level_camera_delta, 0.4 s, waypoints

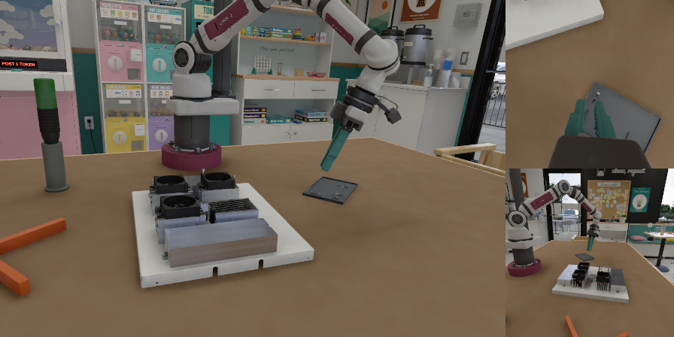R 175 215 741, -34 94 6, 9 -3 100, 12. Camera 298, 2 30 95, 100 -5 0

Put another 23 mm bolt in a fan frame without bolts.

R539526511488544469500
